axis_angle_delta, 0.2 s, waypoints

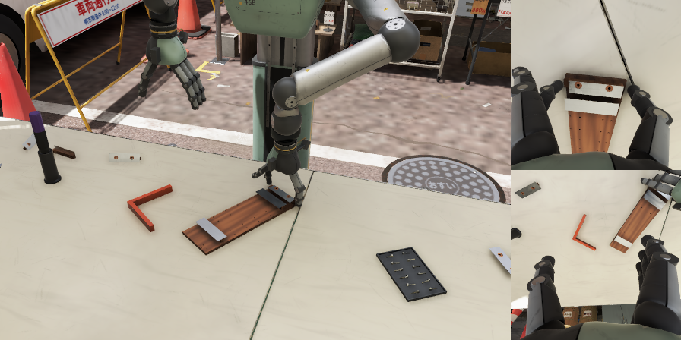R 576 -116 319, 0 0 -100, 0 100 0, 126, tips 0 -75 145, 23 74 147, 0 74 147, -23 74 147. L 480 152 29, -10 -2 -99, 53 84 -7, 100, tips 0 60 145, 23 -97 134, 0 -58 147, -23 -97 134. Base. Camera 1524 389 808, -80 -24 -56, -30 96 1

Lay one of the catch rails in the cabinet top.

right position: 0.0 0.0 0.0; rotation: 0.24 -0.96 -0.10 0.1
left position: -0.1 0.0 1.8; rotation: -0.17 -0.98 0.06 0.9; gripper: 10.1; thumb: 0.0 0.1 0.0; index: 0.0 -0.5 -0.5; ring: 0.0 -0.5 -0.5
